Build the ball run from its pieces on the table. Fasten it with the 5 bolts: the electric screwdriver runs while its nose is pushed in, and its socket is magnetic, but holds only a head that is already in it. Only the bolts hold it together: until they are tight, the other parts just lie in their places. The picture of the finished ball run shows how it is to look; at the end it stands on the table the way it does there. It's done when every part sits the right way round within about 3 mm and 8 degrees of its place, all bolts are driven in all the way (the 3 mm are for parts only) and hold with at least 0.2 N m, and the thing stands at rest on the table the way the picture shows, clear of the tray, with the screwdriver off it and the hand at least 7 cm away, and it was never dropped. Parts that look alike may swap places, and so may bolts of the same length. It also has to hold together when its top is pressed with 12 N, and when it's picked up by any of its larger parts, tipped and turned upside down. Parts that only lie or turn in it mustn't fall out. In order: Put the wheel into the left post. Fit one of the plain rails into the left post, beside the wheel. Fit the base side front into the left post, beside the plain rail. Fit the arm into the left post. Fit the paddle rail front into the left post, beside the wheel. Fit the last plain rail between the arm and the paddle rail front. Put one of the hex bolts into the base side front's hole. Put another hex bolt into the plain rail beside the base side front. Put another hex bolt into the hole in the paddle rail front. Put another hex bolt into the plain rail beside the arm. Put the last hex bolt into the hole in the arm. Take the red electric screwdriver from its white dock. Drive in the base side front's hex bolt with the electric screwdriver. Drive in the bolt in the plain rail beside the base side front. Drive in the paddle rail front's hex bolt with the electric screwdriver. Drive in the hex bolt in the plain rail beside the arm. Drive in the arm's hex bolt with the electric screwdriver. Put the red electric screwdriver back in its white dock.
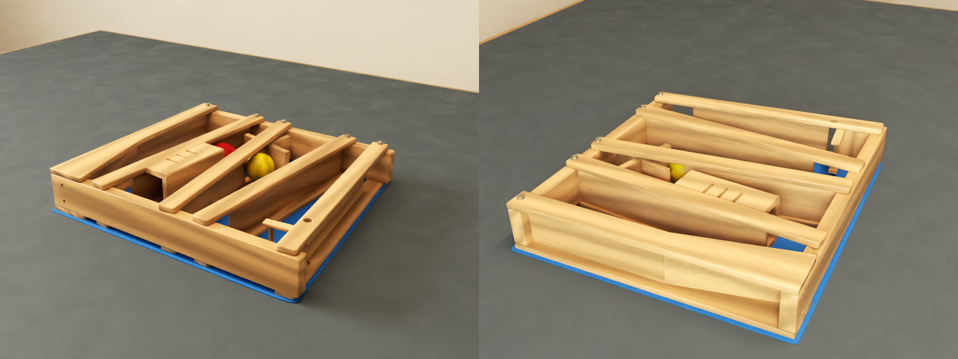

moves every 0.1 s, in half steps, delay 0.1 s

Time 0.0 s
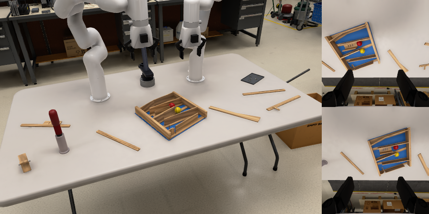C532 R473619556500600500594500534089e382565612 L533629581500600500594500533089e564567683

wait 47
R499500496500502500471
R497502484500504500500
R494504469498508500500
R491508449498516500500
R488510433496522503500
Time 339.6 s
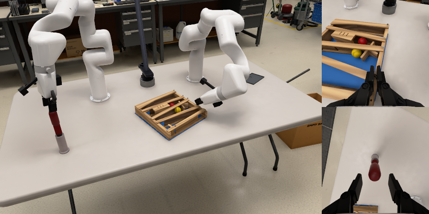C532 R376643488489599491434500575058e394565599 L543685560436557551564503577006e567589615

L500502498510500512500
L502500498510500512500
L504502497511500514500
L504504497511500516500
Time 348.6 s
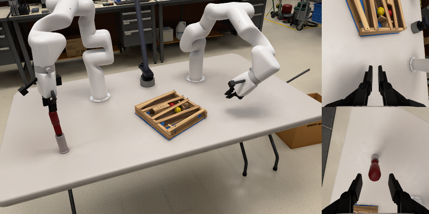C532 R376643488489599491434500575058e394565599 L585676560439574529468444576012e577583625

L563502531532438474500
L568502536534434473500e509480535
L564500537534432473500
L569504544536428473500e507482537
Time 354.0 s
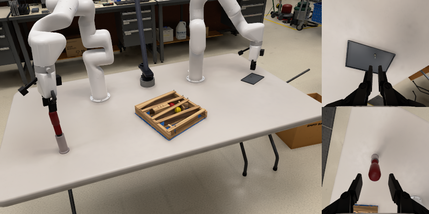C532 R376643488489599491434500575058e394565599 L647688668503600499546500589012e560564668

L500516500
L500506502
hold
hold
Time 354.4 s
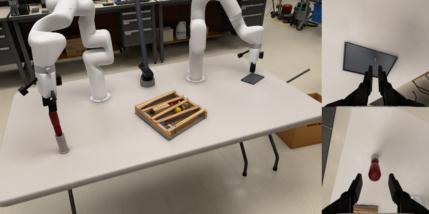C532 R376643488489599491434500575058e394565599 L647691668503600499546499589012e564565668

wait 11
L500504500
L500516500
L500530500498498500500
L500540500
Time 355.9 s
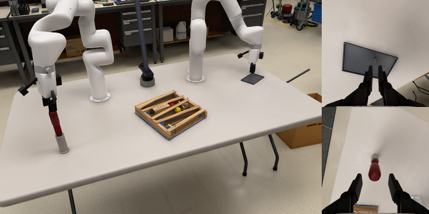C532 R376643488489599491434500575058e394565599 L647692668503600499546499589012e565565668

L500540500
L500528498
L500516498
L500508500
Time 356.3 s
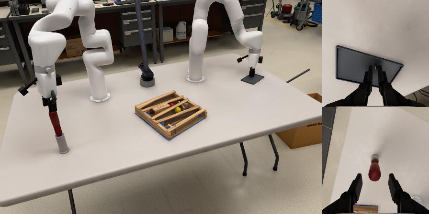C532 R376643488489599491434500575058e394565599 L647700668503600498545500589012e572567668

hold
hold
hold
hold
hold
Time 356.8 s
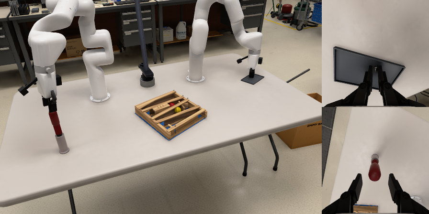C532 R376643488489599491434500575058e394565599 L647701668503600498545500589012e572567668

hold
hold
L500502502
hold
hold
hold
hold
hold
hold
L500502500
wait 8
L500502500500500500494
L500502500500500500494
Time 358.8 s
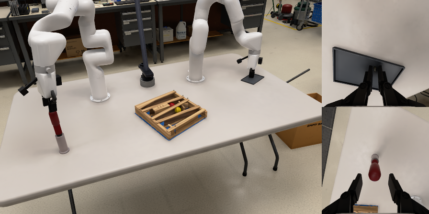C532 R376643488489599491434500575058e394565599 L647701668503600498545500589012e573567668

L500502500500500500494
L500502500500500500493
hold
hold
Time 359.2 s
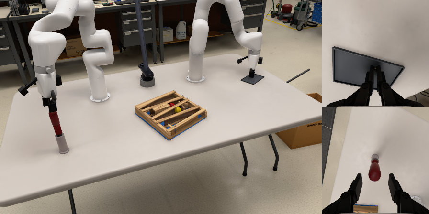C532 R376643488489599491434500575058e394565599 L647701669503600498545500589006e573567668

hold
L500500498
hold
L503498493
L506496489
L510496486
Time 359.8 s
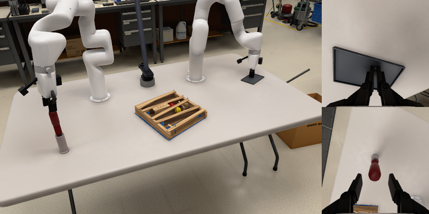C532 R376643488489599491434500575058e394565599 L647701668503600498545500590006e573567667

L509500484
L508502486
L506502491
hold
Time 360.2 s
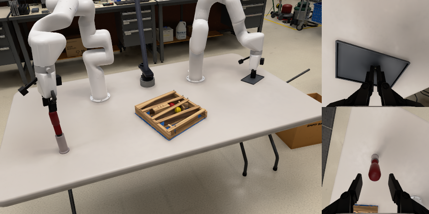C532 R376643488489599491434500575058e394565599 L649701665503600498545500589006e574568667

L500502500500500500514
L498500500500500500506
hold
L500500500
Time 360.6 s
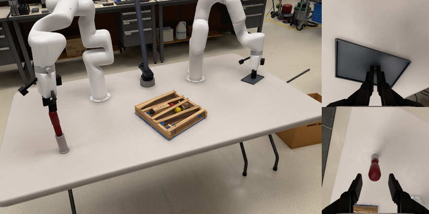C532 R376643488489599491434500575058e394565599 L649701665503600498545500589007e574568667

hold
hold
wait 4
L500498500
L500492502
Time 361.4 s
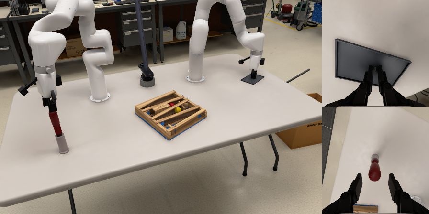C532 R376643488489599491434500575058e394565599 L649701665503600498545500589012e574568667

L496482503500500502500
L491470506503500504500
L487462508503500506500
L481462510503500508500
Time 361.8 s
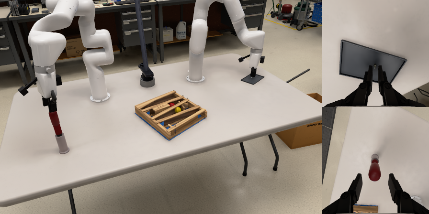C532 R376643488489599491434500575058e394565599 L648696665502600499545500589012e571567667

L479470510503500508500
L485478505503500506500
L492490503
hold
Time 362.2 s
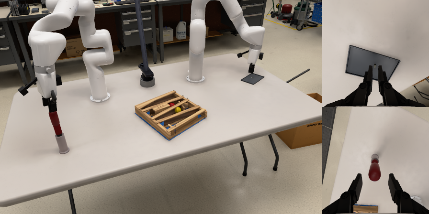C532 R376643488489599491434500575058e394565599 L644691667497600502545500590012e564565668

L500498500
hold
hold
hold
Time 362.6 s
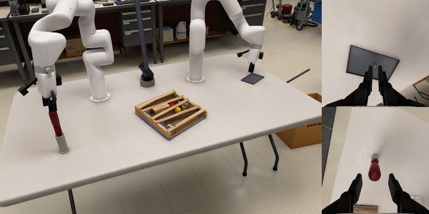C532 R376643488489599491434500575058e394565599 L645690667497600502545500589012e563565668

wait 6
L500502500
L500512500500502500500
L498524502500506500500
L498536502500508502500
L498542502500506500500
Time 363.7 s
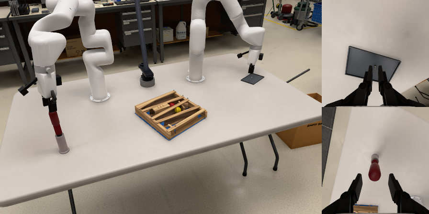C532 R376643488489599491434500575058e394565599 L644693667497600502546500589012e565565668

L500536500500504500500
L500524500
L504512499
L500508500
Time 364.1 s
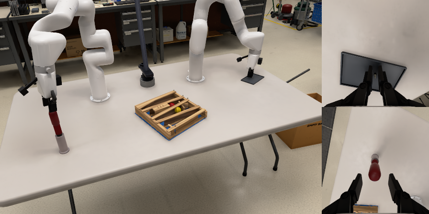C532 R376643488489599491434500575058e394565599 L645700667497600502549500587012e572567667

L500504500
hold
hold
hold
hold
hold
L500502500
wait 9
L500504500500502500494
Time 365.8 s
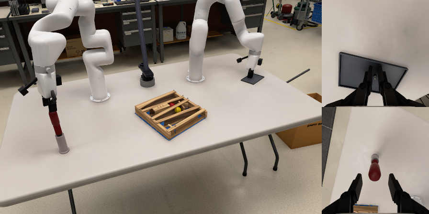C532 R376643488489599491434500575058e394565599 L645701667497600502549500587012e573567667

L500504500500502500494
L500504500500500500494
L500502500500498500493
L500498500
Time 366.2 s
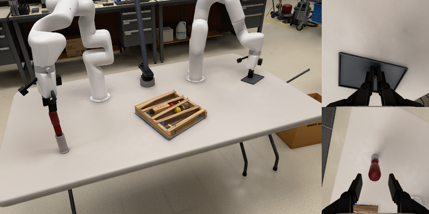C532 R376643488489599491434500575058e394565599 L645701667497600502550500587007e573567667

hold
hold
L500492500
L500478500
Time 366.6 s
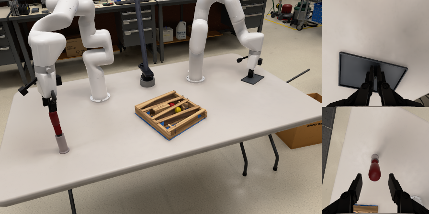C532 R376643488489599491434500575058e394565599 L645701667497600502549500587006e573567667

L500464500
L498462500
L498470500
L500482500
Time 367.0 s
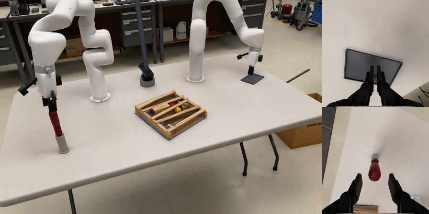C532 R376643488489599491434500575058e394565599 L644694667497600502549500587006e567566667

hold
hold
hold
hold
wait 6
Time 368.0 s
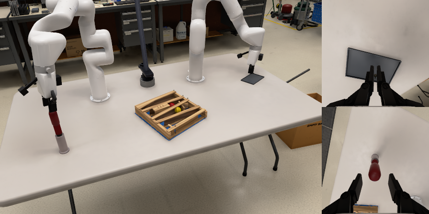C532 R376643488489599491434500575058e394565599 L644693667497600502549500587006e565565668

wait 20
L500498500
L500492500500502500500
L499482496498506500500
L497466484496516501500
L495452472494530501500
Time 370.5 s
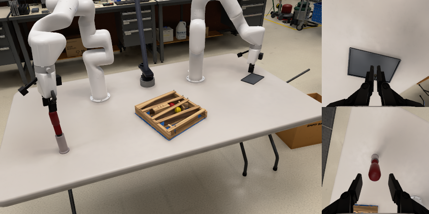C532 R376643488489599491434500575058e394565599 L644690667497600501552501585006e564565668

L488442455491552504500
L481440440485570505500
L478448427483582505500
L477460419480590504500e479500496
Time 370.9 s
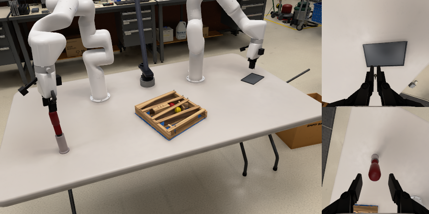C532 R376643488489599491434500575058e394565599 L641679657495600494581508558006e554564668

L475476417478592502500
L473486422476590500500
L469492420475590498500
L467494423475588496500
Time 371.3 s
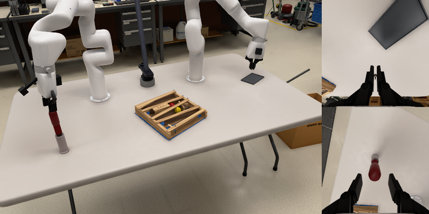C532 R376643488489599491434500575058e394565599 L636673640487598485599512494006e551564668

L461498422471590495500
L460498428470586493500
L456500425468588492500
L454500427466586490500
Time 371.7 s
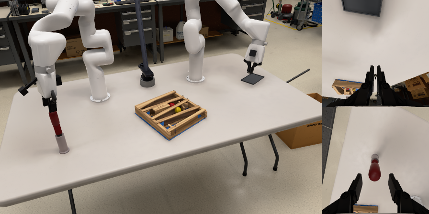C532 R376643488489599491434500575058e394565599 L628673624479595477575500434006e551564668

L450500426463586488500
L448500430463584487500
L449500432461582485500
L445502433459580485500
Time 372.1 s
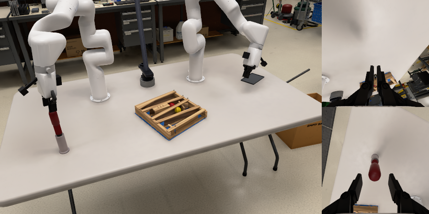C532 R376643488489599491434500575058e394565599 L617673608470590469521474406006e552564668

L441498432456580482500
L439498432454578482500
L441496434452578480500
L439498436451576478500
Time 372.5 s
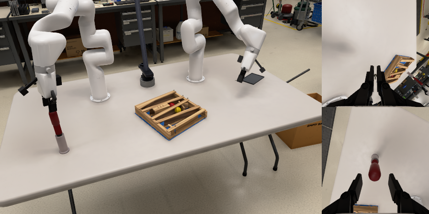C532 R376643488489599491434500575058e394565599 L605672594460583461464447423006e553564667

L437500436447576477500
L438504440447572477500
L437502445445570476500
L435498445442568474500
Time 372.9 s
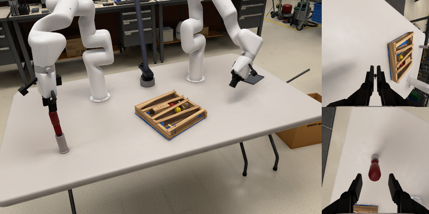C532 R376643488489599491434500575058e394565599 L592673581451575456426437477006e555564664

L436500449440566474500
L436500451438564475500
L436494453436562473500
L434494453436558473500
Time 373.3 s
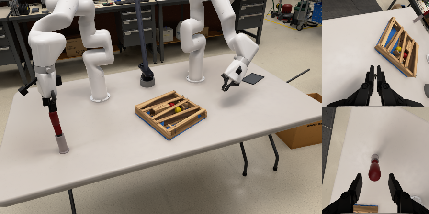C532 R376643488489599491434500575058e394565599 L578672570441564451419456539006e557565660

L435502455438552475500
L440512460448542481500
L447522465463530487500
L456528472476520492500
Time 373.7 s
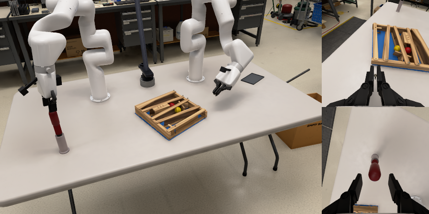C532 R376643488489599491434500575058e394565599 L565673561433554449436493576006e560566654

L470532481487508496500
L481528487
L487520494
L495510497
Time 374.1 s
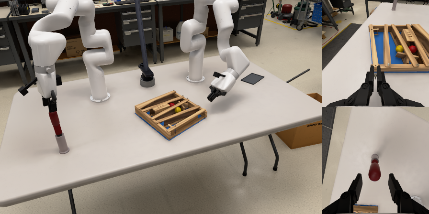C532 R376643488489599491434500575058e394565599 L559679557431551449441501580006e563568648

hold
hold
hold
hold
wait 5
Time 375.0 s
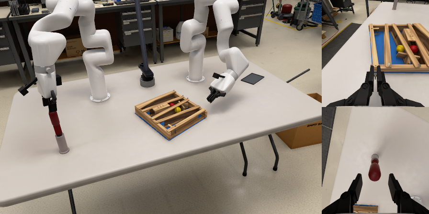C532 R376643488489599491434500575058e394565599 L558680557432552449440501580006e563568647

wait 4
L495504497502500498500
L486508492503500495500
L473512487507502493500
L468512481508500490500
L468512480508500488500
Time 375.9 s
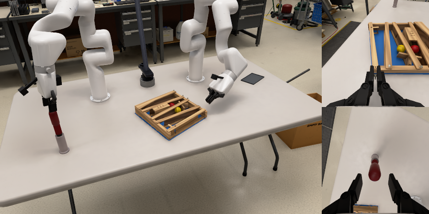C532 R376643488489599491434500575058e394565599 L556681556433555450441500580006e563568646

L474512480506498489500
L478510482505498493500
L481508485
L486506490e507504495
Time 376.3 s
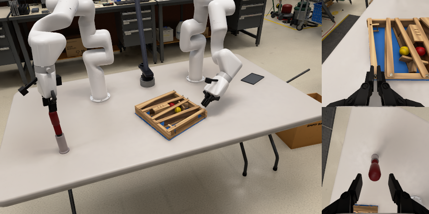C532 R376643488489599491434500575058e394565599 L550684551437561453440500580006e561568644

L491506494
L497502494500500500500
L500502498
L500502500
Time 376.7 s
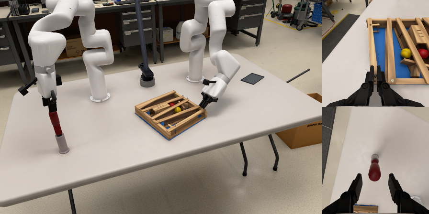C532 R376643488489599491434500575058e394565599 L548685550437562453440500580006e562569643

L500504500
hold
L500502500
hold
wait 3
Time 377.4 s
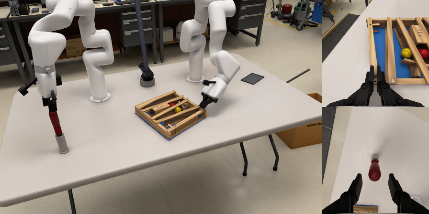C532 R376643488489599491434500575058e394565599 L548685549437562453440500580006e562569643

hold
hold
hold
hold
hold
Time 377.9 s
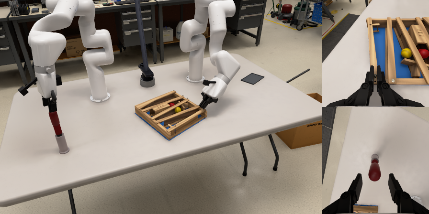C532 R376643488489599491434500575058e394565599 L548685549437562453440500580006e562569643

hold
hold
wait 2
L502500500
L504500501502498502500
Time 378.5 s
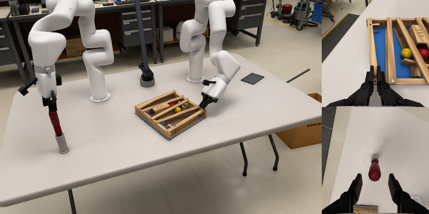C532 R376643488489599491434500575058e394565599 L548685549437562453440500580006e562569643

hold
L504502501500500500500
L502504502
L505504503
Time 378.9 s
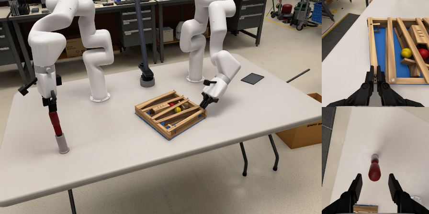C532 R376643488489599491434500575058e394565599 L548685550437562453440499580006e562569643

hold
L505504505
hold
hold
